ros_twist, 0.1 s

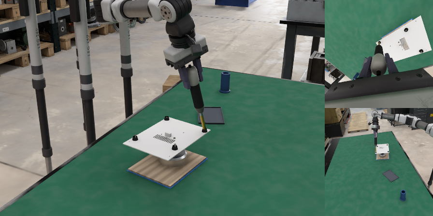R 720 -435 274, 11 28 -95, -47 -83 -30, 35. Base. Camera 1157 -1436 670, -43 81 -40, 88 47 -1

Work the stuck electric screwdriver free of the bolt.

twist: {linear: {x: 0.000, y: 0.000, z: 0.000}, angular: {x: 0.00, y: 0.00, z: 0.00}}
gripper: {position: 0.025}
cmd_vel: {linear: {x: 0.000, y: 0.000}, angular: {z: 0.00}}
